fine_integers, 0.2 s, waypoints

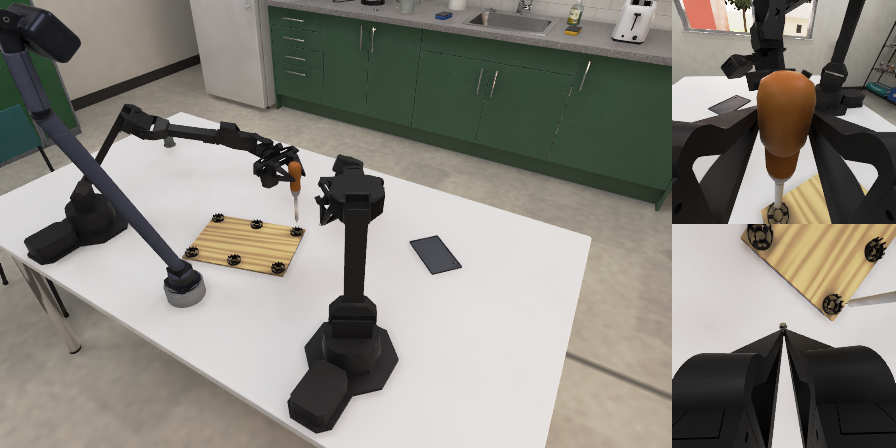R 324 -232 882, -11 33 -94, 52 82 23, 2. L 356 -123 978, -23 -96 -17, -97 23 0, 37. Camera -491 -757 1633, 68 40 -62, 52 -86 0
32430,-23181,88225,-7652,-28042,-4399,166,35597,-12330,97833,11480,-14425,9626,3661

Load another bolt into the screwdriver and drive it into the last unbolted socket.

32114,-24150,88141,-9569,-27271,-4392,0,34828,-13490,96726,11421,-14376,9679,3160
